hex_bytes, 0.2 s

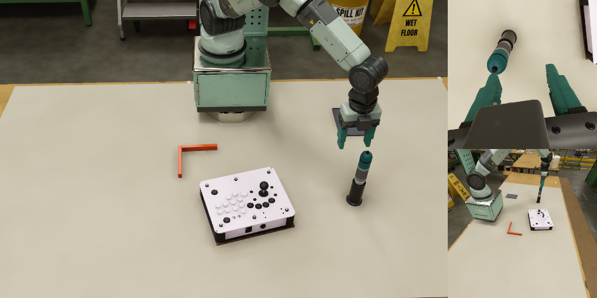R 351 919 967, 2 100 -1, -99 2 -10, 62. Camera 1168, 0 70 72, 100 0 0

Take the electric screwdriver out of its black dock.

80D6A980C7D37DF8175E8
